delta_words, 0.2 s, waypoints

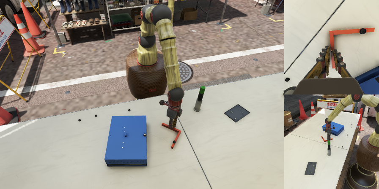R 154 922 652, 0 100 -1, -53 -1 -85, 11. Base. Camera 961, -3 70 71, 100 4 0

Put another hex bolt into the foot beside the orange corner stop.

R up 6 open 1
